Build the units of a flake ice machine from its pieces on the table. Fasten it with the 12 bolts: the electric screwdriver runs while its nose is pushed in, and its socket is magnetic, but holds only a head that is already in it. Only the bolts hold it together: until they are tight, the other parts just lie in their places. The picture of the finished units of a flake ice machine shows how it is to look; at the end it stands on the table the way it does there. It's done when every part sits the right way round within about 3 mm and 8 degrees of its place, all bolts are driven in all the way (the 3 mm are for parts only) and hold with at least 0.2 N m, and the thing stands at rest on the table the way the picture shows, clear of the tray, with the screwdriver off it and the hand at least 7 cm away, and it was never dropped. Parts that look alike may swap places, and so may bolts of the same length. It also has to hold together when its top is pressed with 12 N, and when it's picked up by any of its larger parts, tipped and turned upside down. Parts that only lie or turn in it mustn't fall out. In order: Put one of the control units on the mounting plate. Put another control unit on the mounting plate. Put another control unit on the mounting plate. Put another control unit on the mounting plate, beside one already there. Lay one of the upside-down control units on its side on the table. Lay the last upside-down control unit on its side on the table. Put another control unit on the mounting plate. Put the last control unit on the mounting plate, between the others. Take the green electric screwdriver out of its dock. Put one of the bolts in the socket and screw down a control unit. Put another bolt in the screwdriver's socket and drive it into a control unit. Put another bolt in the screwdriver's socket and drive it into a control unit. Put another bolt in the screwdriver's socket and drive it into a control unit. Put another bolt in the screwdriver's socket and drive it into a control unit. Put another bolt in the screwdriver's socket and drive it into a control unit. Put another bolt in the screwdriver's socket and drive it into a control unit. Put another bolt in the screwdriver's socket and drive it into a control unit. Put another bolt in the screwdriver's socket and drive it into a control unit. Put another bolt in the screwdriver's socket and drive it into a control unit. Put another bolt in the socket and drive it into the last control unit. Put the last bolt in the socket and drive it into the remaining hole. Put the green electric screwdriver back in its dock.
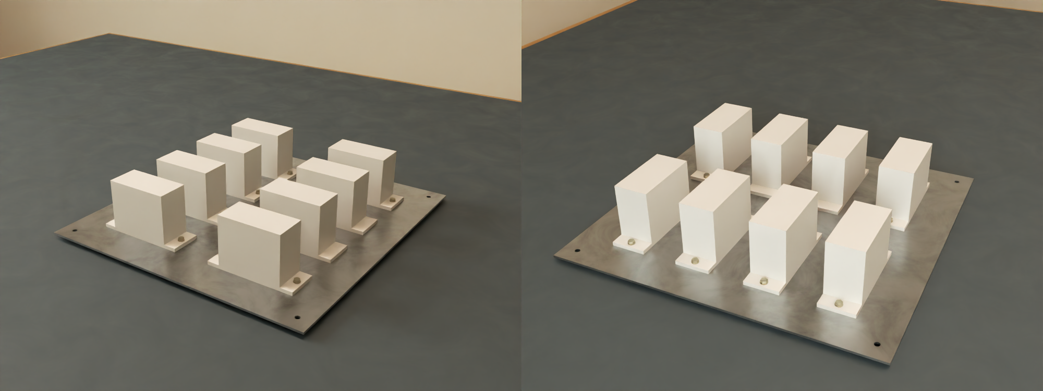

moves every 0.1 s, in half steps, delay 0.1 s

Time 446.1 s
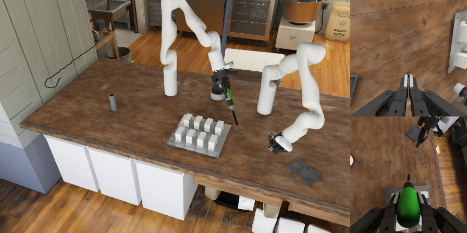C539 R567733579532586461458477412034e493628661 L618779524469587538437451560001e653659553

L474492523491552534500
L474494523488550535500
L474494523488550535500
L473492522488550535500
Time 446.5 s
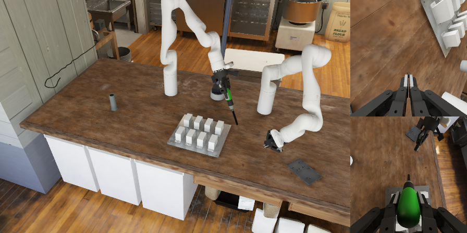C539 R567733579533586461458476412034e493628661 L613777529464582545476446581001e659662552

L474492523487550536500
L473494524487548538500
L474494523486548540500
L471496525486548540500
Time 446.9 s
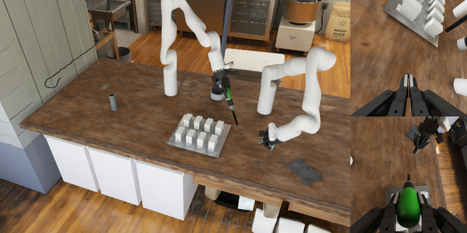C539 R567733579533586461458476412034e493628661 L607775534460577550520454586001e666666550

L472494523486546540500
L471494525485544542500
L467492528484544543500
L459492535483542541500
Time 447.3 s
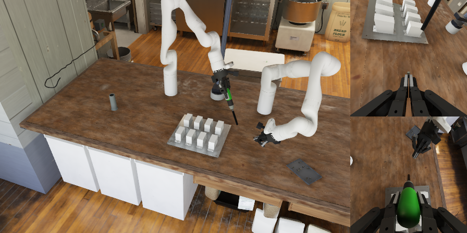C539 R567733579533586461458476412034e493628661 L601774539456570556559476577001e672673548

L447490544486534535500
L438492557490524527500
L443494556494512515500e486486504
L455496551
